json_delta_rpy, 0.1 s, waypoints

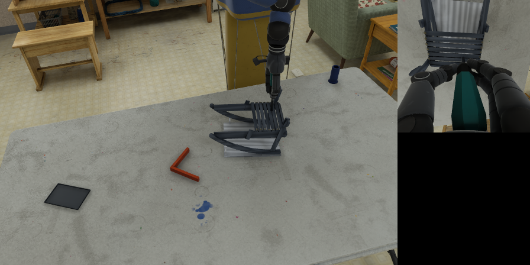R 802 -219 232, -2 1 -100, -97 24 2, 17, tips 0 -23 176, 15 16 177, -15 19 177. Base. Camera 1864 -687 1038, -74 11 -66, 20 98 -7

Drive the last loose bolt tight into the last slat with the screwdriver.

{"arm": {"position": {"x": 0.0, "y": 0.0, "z": 2.0}, "rotation": {"roll": 0.0, "pitch": 0.1, "yaw": -0.1}, "grip": 0.02, "thumb": {"thumb_x": 0.0, "thumb_y": 20.5, "thumb_z": -8.7}, "index": {"index_x": 0.0, "index_y": -16.2, "index_z": -6.9}, "middle": {"middle_x": 0.0, "middle_y": -16.8, "middle_z": -6.8}}}
